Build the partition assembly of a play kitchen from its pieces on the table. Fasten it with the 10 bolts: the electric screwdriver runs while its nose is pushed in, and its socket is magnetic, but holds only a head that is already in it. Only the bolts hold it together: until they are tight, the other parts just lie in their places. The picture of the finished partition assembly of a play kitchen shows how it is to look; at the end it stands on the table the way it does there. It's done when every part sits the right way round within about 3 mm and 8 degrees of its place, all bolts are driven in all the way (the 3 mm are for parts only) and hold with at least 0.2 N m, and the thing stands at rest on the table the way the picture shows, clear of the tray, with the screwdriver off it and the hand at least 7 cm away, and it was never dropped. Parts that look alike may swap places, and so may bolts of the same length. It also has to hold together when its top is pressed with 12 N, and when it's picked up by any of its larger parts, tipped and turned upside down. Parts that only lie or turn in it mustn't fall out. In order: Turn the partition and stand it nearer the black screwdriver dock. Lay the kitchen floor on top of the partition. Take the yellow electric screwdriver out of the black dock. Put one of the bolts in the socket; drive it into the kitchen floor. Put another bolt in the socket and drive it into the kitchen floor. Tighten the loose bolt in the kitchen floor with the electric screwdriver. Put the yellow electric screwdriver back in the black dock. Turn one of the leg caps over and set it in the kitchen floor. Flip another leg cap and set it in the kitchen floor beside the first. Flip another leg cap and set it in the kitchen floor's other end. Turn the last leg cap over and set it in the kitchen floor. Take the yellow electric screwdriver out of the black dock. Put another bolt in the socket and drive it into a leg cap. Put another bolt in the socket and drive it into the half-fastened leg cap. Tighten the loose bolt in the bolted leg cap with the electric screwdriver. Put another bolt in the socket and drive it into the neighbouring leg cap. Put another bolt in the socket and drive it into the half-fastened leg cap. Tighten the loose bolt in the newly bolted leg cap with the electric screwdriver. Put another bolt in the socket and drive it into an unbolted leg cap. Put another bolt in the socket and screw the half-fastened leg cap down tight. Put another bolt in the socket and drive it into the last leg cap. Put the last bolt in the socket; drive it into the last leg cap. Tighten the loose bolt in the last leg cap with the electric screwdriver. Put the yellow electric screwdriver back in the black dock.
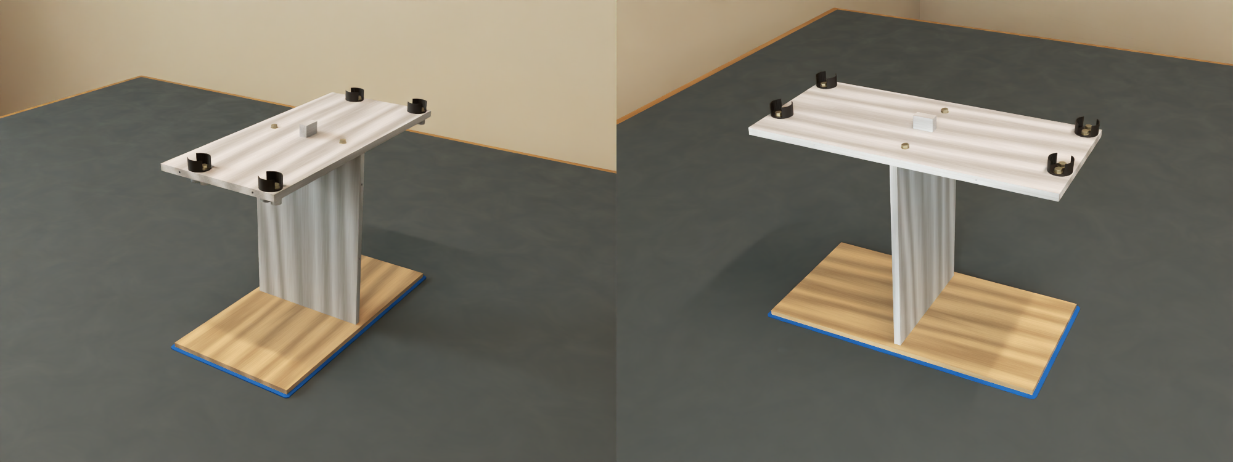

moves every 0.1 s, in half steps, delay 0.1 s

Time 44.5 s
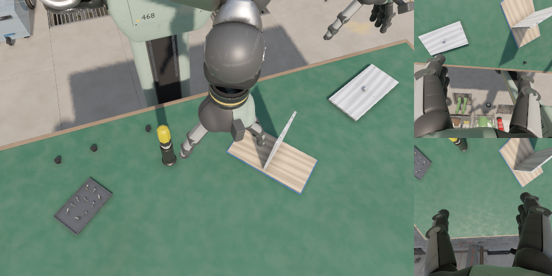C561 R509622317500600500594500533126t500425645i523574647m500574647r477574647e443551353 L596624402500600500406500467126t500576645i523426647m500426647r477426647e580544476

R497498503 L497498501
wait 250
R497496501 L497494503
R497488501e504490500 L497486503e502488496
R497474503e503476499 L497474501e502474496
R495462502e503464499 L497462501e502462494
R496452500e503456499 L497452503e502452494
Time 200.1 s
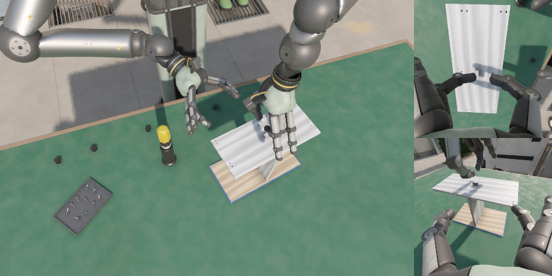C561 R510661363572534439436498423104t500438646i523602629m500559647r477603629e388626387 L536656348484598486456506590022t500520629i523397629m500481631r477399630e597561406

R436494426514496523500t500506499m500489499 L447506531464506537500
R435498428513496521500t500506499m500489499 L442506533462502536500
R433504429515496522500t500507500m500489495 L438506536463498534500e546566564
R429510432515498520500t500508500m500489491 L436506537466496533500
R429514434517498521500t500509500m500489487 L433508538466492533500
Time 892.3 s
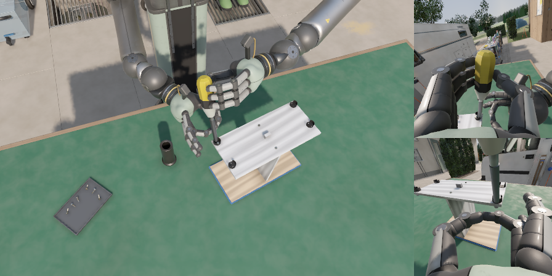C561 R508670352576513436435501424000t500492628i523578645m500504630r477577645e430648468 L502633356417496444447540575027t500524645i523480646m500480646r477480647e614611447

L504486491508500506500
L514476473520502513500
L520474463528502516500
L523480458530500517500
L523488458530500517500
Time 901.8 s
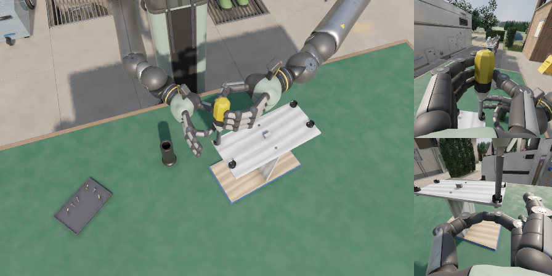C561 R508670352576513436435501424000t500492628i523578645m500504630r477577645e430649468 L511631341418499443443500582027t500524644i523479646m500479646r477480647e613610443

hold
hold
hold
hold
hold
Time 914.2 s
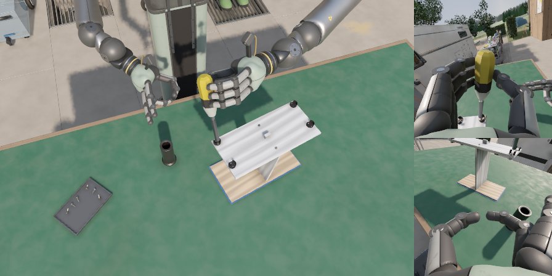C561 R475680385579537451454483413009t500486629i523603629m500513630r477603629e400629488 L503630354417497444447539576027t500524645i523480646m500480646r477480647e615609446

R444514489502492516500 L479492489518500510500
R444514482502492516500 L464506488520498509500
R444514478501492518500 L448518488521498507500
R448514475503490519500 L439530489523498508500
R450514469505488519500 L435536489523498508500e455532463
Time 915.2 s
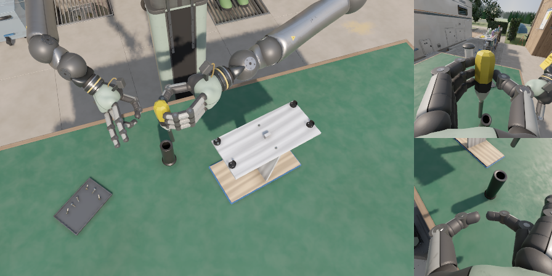C561 R447689368567568470481476405009t500486629i523603629m500513630r477603629e373627458 L474643346419510441441495580027t500524645i523480646m500480646r477480647e595623430

R469516456505484524500 L459530495516498503500
R472514455505484524500 L473524497512498503500
R472514455505486524500 L486514498508498501500
R472514455505486524500 L495508502
R472514455505484524500
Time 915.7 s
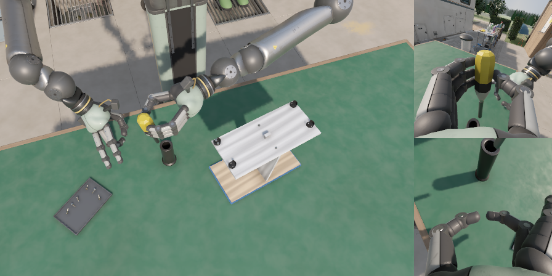C561 R438694355554582482500478402009t500486629i523603629m500513630r477603629e367625433 L467650344420514441440486578027t500524645i523480646m500480646r477480647e588626428

R472516455504484526500
R471516452504486526500
R471514452504486526500 Lt500475489
R470512454504484526500e509474410
R472514455504484526500e506464411
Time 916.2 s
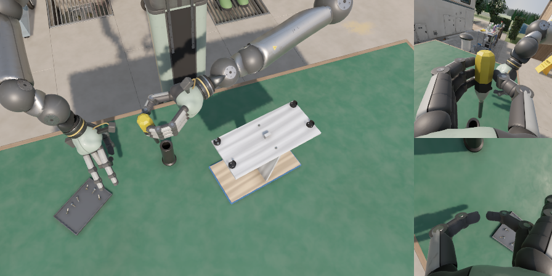C561 R430699342535593492519485403009t500486629i523603629m500513630r477603629e369620410 L467650344420514441440486578027t500524644i523480646m500480646r477480647e588626428

R470514454502486525500e515466417 Lt500475490
R470514454502486525500e525474423
R469512456504486526500e532480427
R471514457504486526500e539486432
R475516458503486523500e542492440
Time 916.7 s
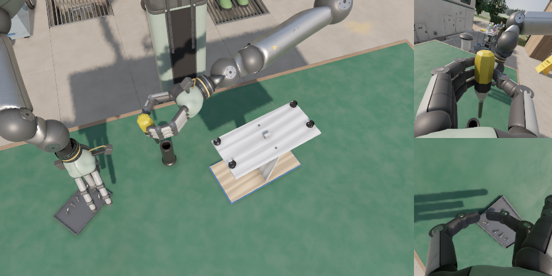C561 R420704329513599499535495406009t500486629i523603629m500513630r477603629e375613389 L467650344420514441440486578027t500524644i523479646m500479646r477480647e588626428

R478516464502488520500e542492449
R483518473502492516500
R488516482501494512500 L500498504
R496514494
R498506499498500504500
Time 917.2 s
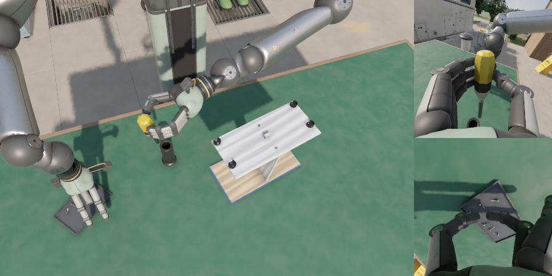C561 R416709322500600502542502409009t500486629i523603629m500513630r477603629e383613381 L467650344420514441440486578027t500524644i523479646m500479646r477480647e588626428

hold
R501498503
hold
hold
hold
hold
hold
hold
hold
hold
hold
hold
Lr500516494
hold
hold
hold
hold
hold
hold
hold
hold
hold
hold
hold
hold
hold
hold
hold
hold
hold
hold
hold
hold
hold
hold
hold
Lt500476490
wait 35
Lt500476491
hold
hold
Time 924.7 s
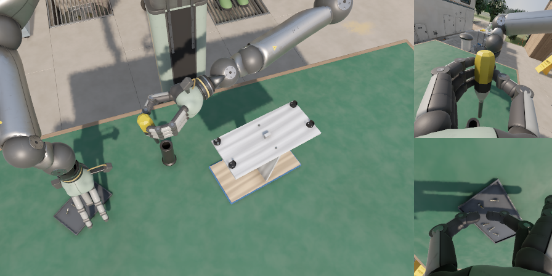C561 R416710321499600501542502409009t500486629i523603629m500513630r477603629e383613381 L467650344420514441440486578027t500524644i523479646m500480646r477480647e588626428

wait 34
R501498503
R503506503
R502518505
R502520505
R501516503
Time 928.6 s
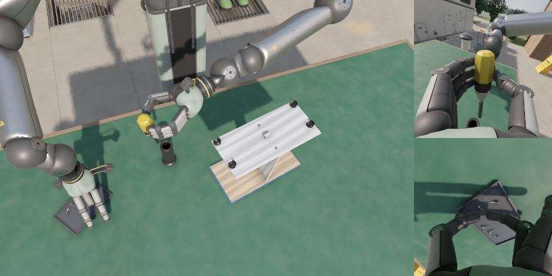C561 R416712322499600501542502409009t500486629i523603629m500513630r477603629e384614381 L467650344420514441440486578027t500524644i523479646m500480646r477480647e588626428

R501508503
R501504503
hold
hold
hold
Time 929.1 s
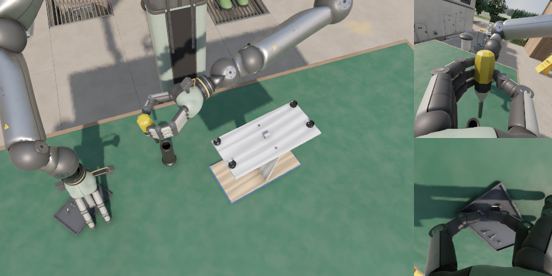C561 R416715322499600501542502409009t500486629i523603629m500513630r477603629e385615381 L467650344420514441440486578027t500524644i523479646m500480646r477480647e588626428

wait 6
R501500503
R501504503
R503506503
R501508503
Rm500500501
Rm500501502
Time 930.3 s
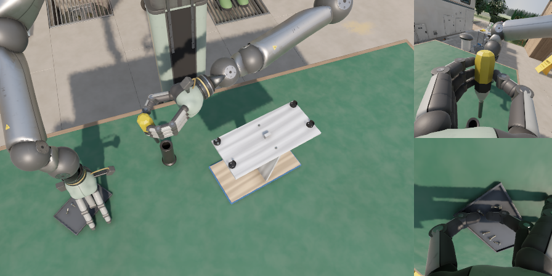C561 R416716322499600501541501409008t500486628i523603629m500512629r477603629e386616381 L467650344420514441440486579027t500524644i523479646m500480646r477480647e588626428

Rt500503501m500498501
R500506504t500504501m500497501
Rm500497501
Rt500503501m500497501
Rt500503501m500497501
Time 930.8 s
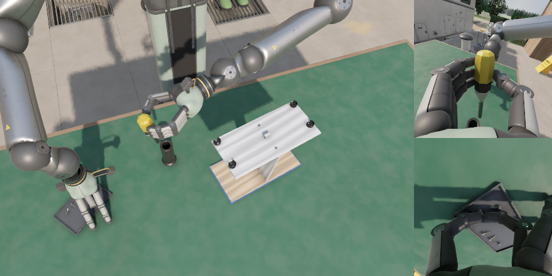C561 R416716321499600501541501409001t500490628i523603629m500508629r477603629e386616381 L467650344420514441440486578027t500524644i523479646m500480646r477480647e588626428

R500506504m500497502
Rt500502502m500497502
Rt500503501
Rt500499500i500499501m500499500r500499501
Rt500501499i500496504m500496498r500495504
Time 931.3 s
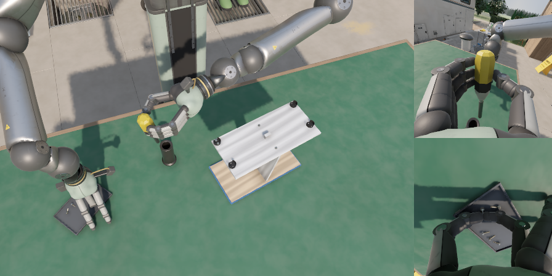C561 R416716321499600501541501409000t500492628i523603629m500506630r477603629e386616381 L467650344420514441440486578027t500524644i523479646m500480646r477480647e588626428

Rt500503498i500494505m500494496r500494505
Ri500494505r500494505
Ri500494505r500494505
Ri500494505r500494505
Ri500494505r500494505
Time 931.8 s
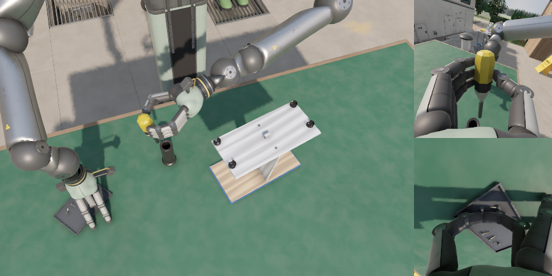C561 R416716321500600500541501409000t500491628i523599632m500506629r477599632e386616381 L467650344420514441440486579027t500524644i523479646m500480646r477480647e588626428

Ri500494505r500494505
Ri500494505r500494505
R499502506i500492506
R499500508i500491506r500493506
R499498508t500504498i500492506m500494497r500491506
R499492508r500492506
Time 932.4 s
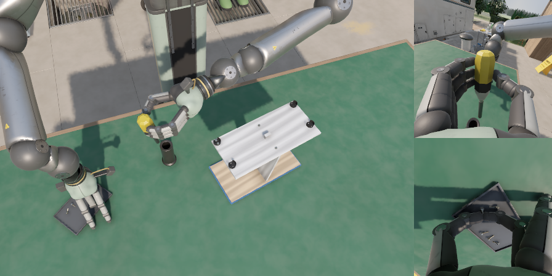C561 R416715321500600500541500409000t500492628i523596635m500506629r477597635e385616381 L467650344420514441440486578027t500524644i523479646m500480646r477480647e588626428

R499484508
R499472508i500494504r500493504
R498466504r500497502
R499476502r500499501
R502490501i500497502r500496502
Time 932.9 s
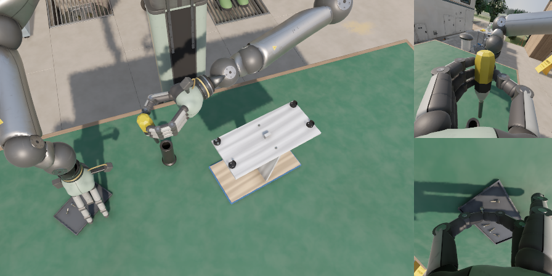C561 R416710322499600501541501409000t500492628i523588640m500506630r477589640e383613381 L467650344420514441440486579027t500524644i523479646m500480646r477480647e588626428

Ri500497502r500498501
Rr500500499
Ri500499500
hold
Rm500493496
Ri500497502
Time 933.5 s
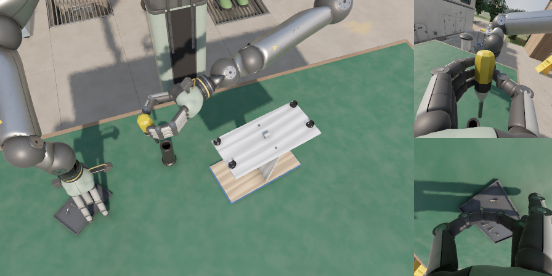C561 R416710322499600501542502409000t500492628i523585642m500506630r477583644e383613381 L467650344420514441440486578027t500524644i523479646m500480646r477480647e588626428

Ri500495502
Ri500496502
hold
Ri500497501
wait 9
R501508503
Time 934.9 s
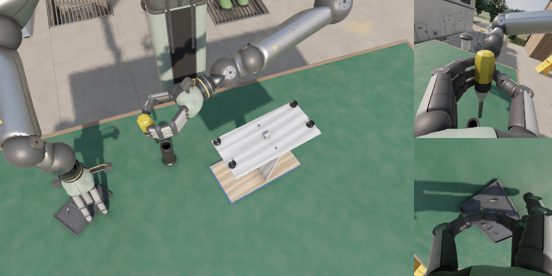C561 R416710322499600501542502409000t500492628i523578645m500506630r477583643e383613381 L467650344420514441440486578027t500524644i523479646m500480646r477480647e588626428

R501522503
R500526504
R501522503t500503499m500494497r500505497
R499520506t500501500m500498499r500502499
Rt500499500m500501500r500499501
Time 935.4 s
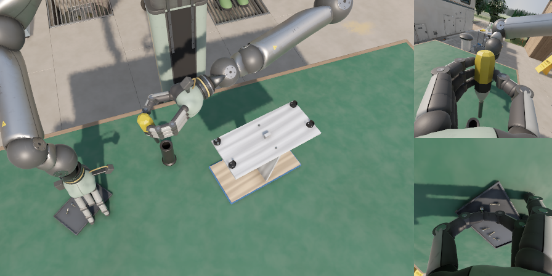C561 R416713321500600500542500409000t500492628i523579644m500506630r477585643e384615381 L467650344420514441440486579027t500524644i523479646m500480646r477480647e588626428

R501514503r500498501
Rr500498501
R501512503507500505500t500498500m500502500
Rt500497500i500502499m500504500
Rt500496500m500504500r500500501
